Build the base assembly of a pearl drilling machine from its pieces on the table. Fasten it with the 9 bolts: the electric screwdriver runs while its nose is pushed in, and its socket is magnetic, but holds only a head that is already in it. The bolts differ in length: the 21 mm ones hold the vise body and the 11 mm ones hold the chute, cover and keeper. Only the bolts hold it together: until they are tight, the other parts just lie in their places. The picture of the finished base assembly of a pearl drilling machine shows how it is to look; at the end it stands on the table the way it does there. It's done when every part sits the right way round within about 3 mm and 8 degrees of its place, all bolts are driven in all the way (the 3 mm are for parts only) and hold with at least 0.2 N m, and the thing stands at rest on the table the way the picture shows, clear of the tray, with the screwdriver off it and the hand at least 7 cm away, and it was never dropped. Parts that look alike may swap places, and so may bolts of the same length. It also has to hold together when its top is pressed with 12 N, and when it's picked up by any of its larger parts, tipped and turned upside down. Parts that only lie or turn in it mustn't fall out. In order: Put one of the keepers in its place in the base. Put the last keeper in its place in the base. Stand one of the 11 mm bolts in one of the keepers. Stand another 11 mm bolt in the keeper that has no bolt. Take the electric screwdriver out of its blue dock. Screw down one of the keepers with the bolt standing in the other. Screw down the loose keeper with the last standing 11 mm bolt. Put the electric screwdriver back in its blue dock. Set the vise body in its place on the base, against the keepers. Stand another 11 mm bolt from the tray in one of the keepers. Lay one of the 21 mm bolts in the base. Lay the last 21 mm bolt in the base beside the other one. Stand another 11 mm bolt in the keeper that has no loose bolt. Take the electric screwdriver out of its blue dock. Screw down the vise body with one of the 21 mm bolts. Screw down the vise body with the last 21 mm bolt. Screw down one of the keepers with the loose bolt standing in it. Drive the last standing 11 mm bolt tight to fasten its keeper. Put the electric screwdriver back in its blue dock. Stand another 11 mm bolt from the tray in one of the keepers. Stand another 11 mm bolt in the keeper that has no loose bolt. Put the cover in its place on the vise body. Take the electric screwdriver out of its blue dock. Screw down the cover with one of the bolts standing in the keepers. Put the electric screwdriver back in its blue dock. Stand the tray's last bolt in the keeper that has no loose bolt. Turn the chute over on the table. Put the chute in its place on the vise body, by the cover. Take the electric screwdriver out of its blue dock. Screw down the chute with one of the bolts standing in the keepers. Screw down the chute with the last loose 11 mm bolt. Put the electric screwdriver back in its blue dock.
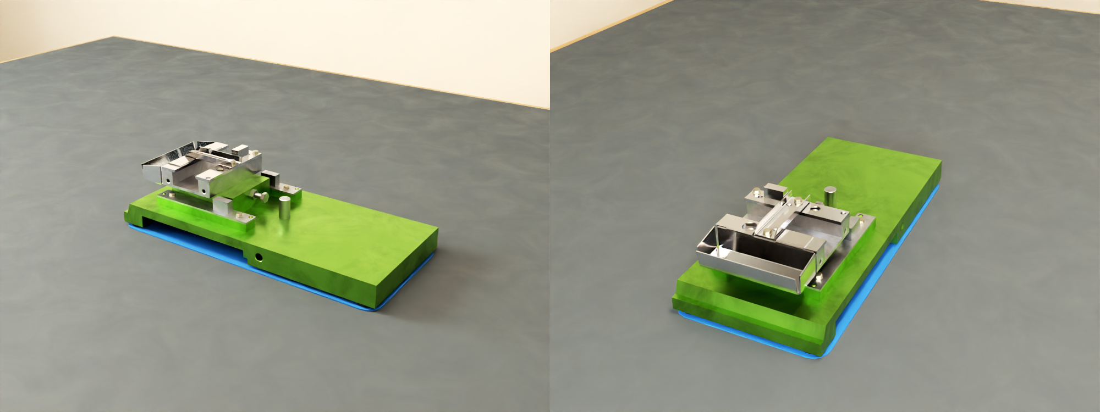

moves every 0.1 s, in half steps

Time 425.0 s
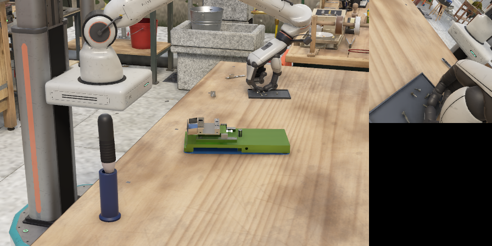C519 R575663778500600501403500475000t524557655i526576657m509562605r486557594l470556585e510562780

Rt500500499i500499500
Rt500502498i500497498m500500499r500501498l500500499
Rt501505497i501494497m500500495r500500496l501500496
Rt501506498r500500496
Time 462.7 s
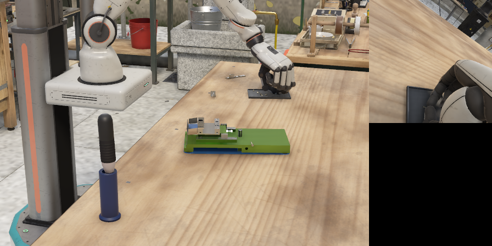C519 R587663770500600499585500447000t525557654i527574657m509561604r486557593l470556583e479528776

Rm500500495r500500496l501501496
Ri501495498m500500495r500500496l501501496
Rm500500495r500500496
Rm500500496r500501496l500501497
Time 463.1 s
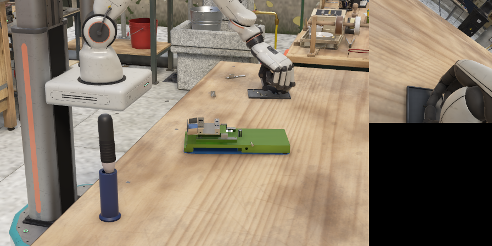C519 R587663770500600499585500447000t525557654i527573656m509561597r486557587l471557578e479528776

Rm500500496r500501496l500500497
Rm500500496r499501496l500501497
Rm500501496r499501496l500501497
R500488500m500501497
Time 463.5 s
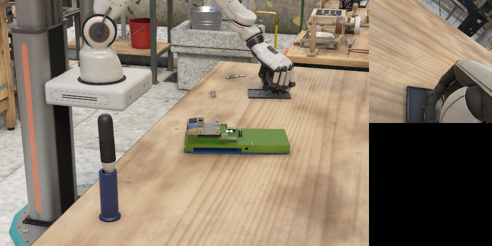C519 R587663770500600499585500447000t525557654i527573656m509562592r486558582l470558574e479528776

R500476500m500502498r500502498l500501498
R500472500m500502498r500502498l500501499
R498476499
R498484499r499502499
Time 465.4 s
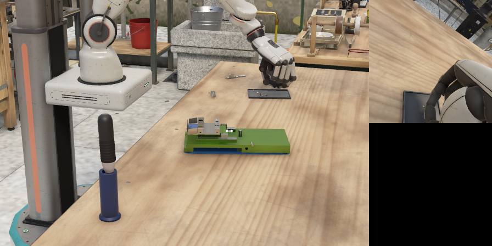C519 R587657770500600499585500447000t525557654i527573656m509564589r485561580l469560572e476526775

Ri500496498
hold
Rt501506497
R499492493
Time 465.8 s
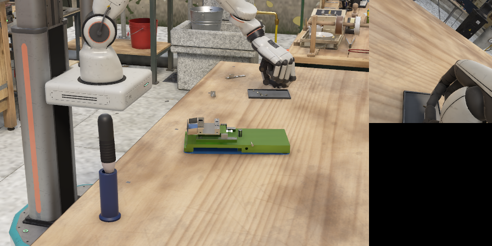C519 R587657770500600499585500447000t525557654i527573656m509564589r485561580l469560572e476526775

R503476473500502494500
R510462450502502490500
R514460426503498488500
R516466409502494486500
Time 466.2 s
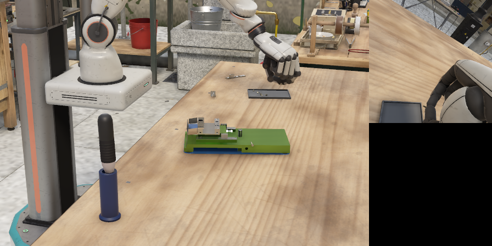C519 R590650758507600500585494448000t525557654i527573656m509564589r485561580l469560572e473524772

R519474399503492484500
R518480401504490486500
R516486400503490488500
R511488401503490488500
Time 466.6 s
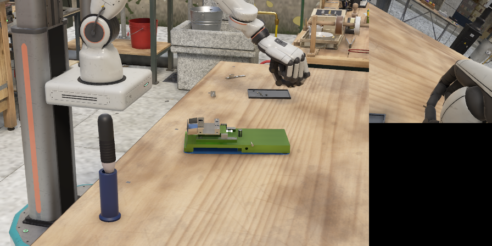C519 R594647737516599503588487455000t525557654i527573656m509564589r485561580l469560572e472524763

R507488401503488488500
R503486399502488490500
R500484398503488493500
R495482394504486495500
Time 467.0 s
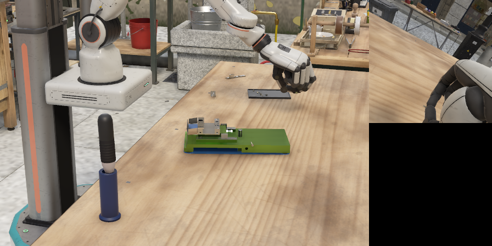C519 R595645715521597508592483464000t525557654i527573656m509564589r485561580l469560572e473526753

R492486390503486497500
R492490395502486496500
R489492398501486498500
R485492401500484500500
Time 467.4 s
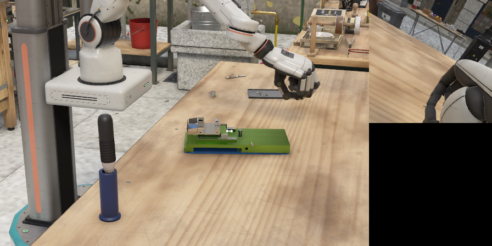C519 R593643693521597512595483474000t525557654i527573656m509564589r485561580l469560572e475531741

R482492403499484502500
R478496402497486503500
R469500403496486505500
R464502405495484507500
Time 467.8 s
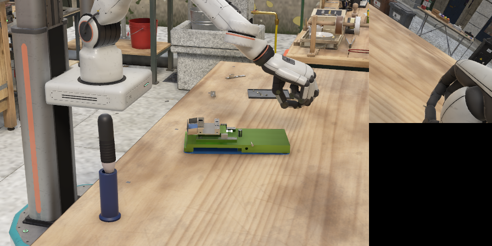C519 R587643671516598512598486487000t525557654i527573656m509564589r485561580l469560572e476539729

R467500404493484506500
R469500403492486508500
R467500404491488511500
R464500409489490511500
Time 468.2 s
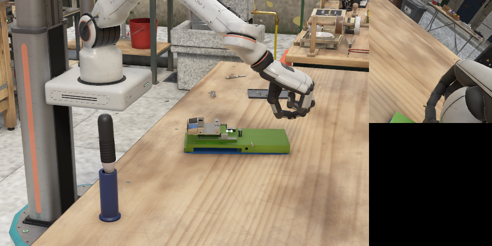C519 R579644650507599508600493498000t525557654i527573656m509564589r485561580l469560572e477550717

R460500414489492511500
R457504417489494511500
R459508422490498509500
R464510435491502505500
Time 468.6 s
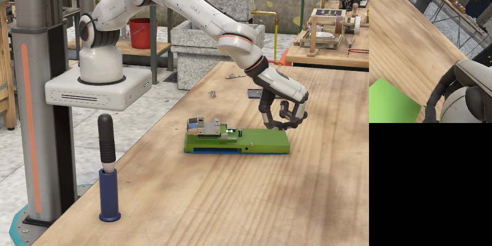C519 R569646632500600501600500502000t525557654i527573656m509564589r485561580l469560572e477560708

R472512449
R478510465497504501500
R489506485
R497498497
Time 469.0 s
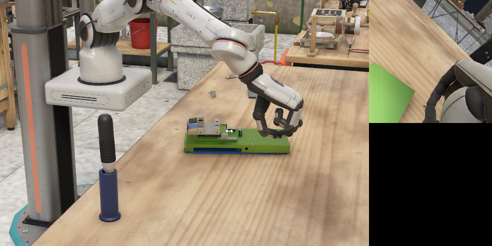C519 R566648625500600500600500500000t525557654i527573656m509564589r485561580l469560572e476565704

hold
hold
hold
hold
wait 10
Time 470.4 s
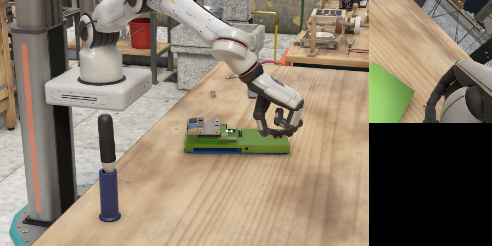C519 R566648625499600499600501500000t525557654i527573656m509564589r485561580l469560572e476565704

R496500516
R493502538
R488510549
R485522541
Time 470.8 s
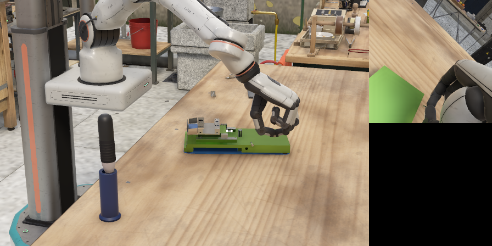C519 R564650632500600499600500500000t525557654i527573656m509564589r485561580l469560572e475557708

R487530527
R494528515
R498518506
hold
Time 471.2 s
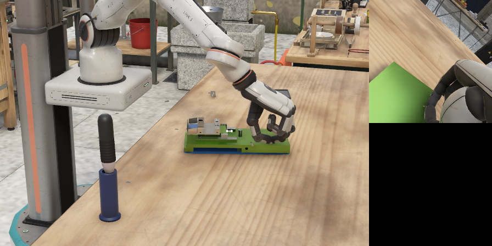C519 R563656635499600499600501500000t525557654i527573656m509564589r485561580l469560572e474555709

hold
hold
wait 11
R498500504
R500502506
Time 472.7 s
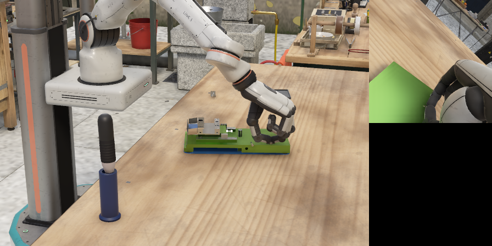C519 R563656635499600499600501500000t525557654i527573656m509564589r485561580l469560572e474555709

R500502506
R500502506
R498502504
R498504504
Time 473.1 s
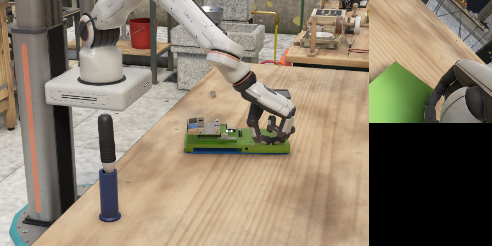C519 R563657635499600499600501500000t525557654i527573656m509564589r485561580l469560572e474555709

R498504504
R499498502t500504498i500497499
Rt500503499i500499500m500499502r500499501l501499501
Rm500499504r500499503l501499502
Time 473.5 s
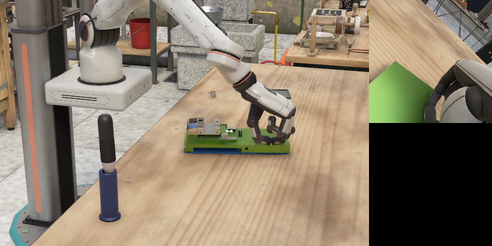C519 R563657635499600500600501500000t525558654i527573656m510563590r485560580l469559573e474555709

Rm500499505r500499503l501498503
Rr500499503
Rl501499502
Rm499500501
hold
Rm500500501
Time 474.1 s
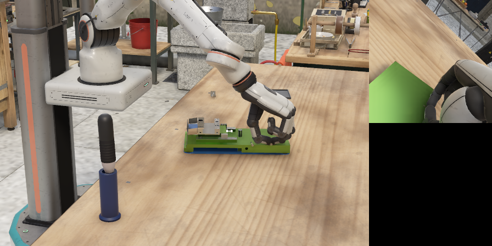C519 R563657635499600500600501500000t525558654i527573656m509562594r486559584l470557576e474555709

hold
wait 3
Rt500503498
hold
hold
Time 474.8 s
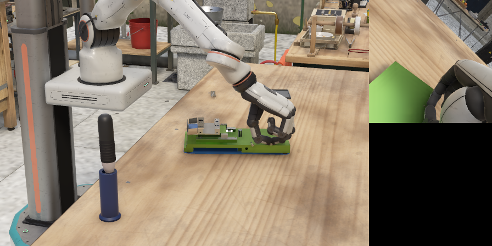C519 R563657635499600500600501500000t525558654i527573656m509562594r486559584l470557576e474555709

hold
hold
hold
hold
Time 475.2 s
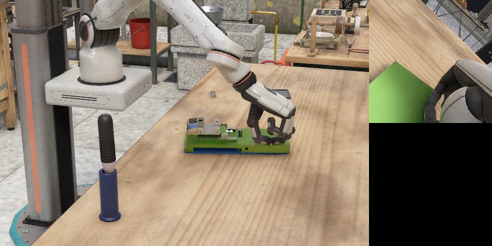C519 R563657635499600500600501500000t525558654i527573656m509562594r486559584l470557576e474555709

hold
hold
hold
hold
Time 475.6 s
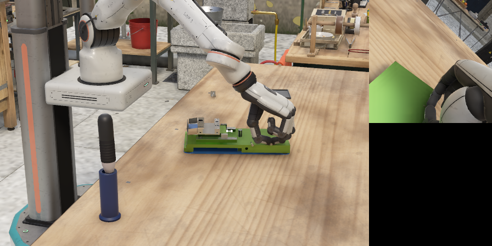C519 R563657635499600500600501500000t525558654i527573656m509562594r486559584l470557576e474555709

hold
hold
hold
hold
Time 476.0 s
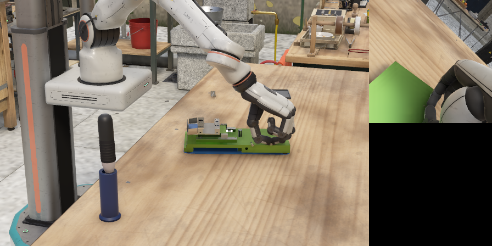C519 R563657635499600500600501500000t525558654i527573656m509562594r486559584l470557576e474555709

hold
hold
hold
hold
hold
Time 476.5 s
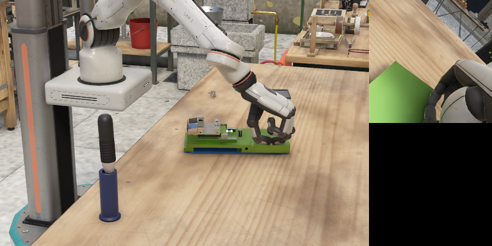C519 R563657635499600499600501500000t525558654i527573656m509562594r486559584l470557576e474555709

R498498499
R499498497
hold
hold
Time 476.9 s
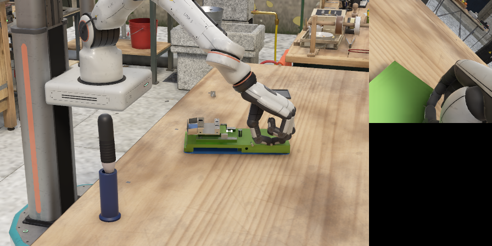C519 R563657635499600500600501500000t525558654i527573656m509563595r486559584l470557576e474556709

hold
hold
hold
hold
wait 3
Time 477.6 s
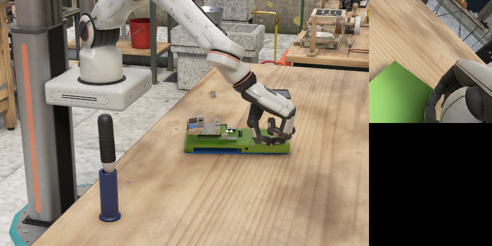C519 R563657635499600499600501500000t525558654i527573656m509563595r486559584l470557576e474556709

hold
hold
hold
hold
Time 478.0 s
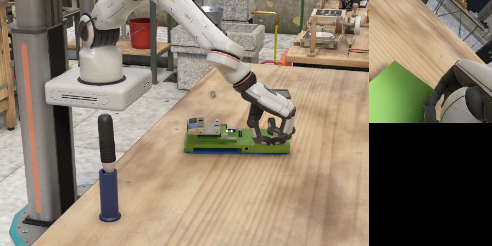C519 R563657635499600499600501500000t525558654i527573656m509563595r486559584l470557576e474556709

hold
hold
R498498504
hold
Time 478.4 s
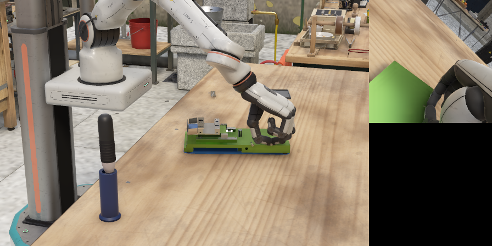C519 R563657635499600499600501500000t525558654i527573656m509563595r486559584l470557576e474556709

hold
hold
hold
hold
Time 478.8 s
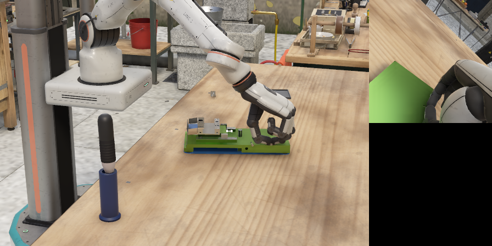C519 R563657635499600499600501500000t525558654i527573656m509563595r486559584l470557576e474556709

hold
hold
hold
Rt500502499
Rt500501500i500499500
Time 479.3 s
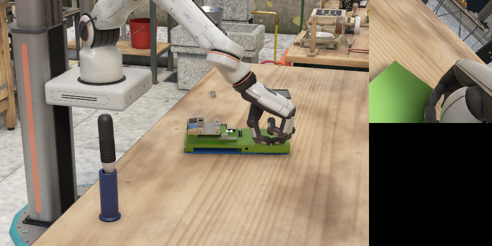C519 R563657635499600499600501500000t525558654i527573656m509563595r486559584l470557576e474556709

Rt500499500i500501500
Rt500498500i500502500
Rt500497500i500503500
Rt500497500i499503500
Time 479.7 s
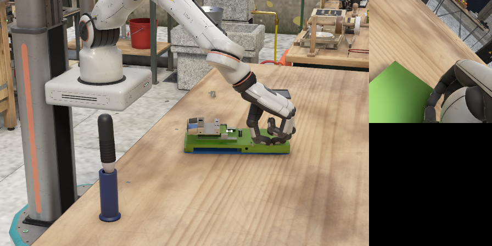C519 R563657635499600499600501500000t525555655i527575656m509563595r486559584l470557576e474556709

Rt500494500i499508500m500499502r500499502l500499502
Rt500496500i499509500m500500503r500500503l500498503
Rt500497500i499508500m500500503r500501505l501498504
Ri499502501m500500503r500501505l501499504
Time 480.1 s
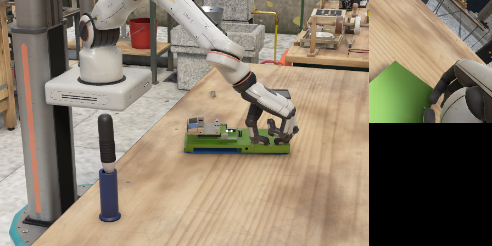C519 R563657635499600499600501500002t524551654i525585656m509562598r486559589l470555580e474556709

Rm499500503r500500503
Rm499500503r500499502l500500502
Rm500500503r500499502l500500502
Ri500499500m500500503
Rm500500503r500499502l500501502
Ri500498500m500500503
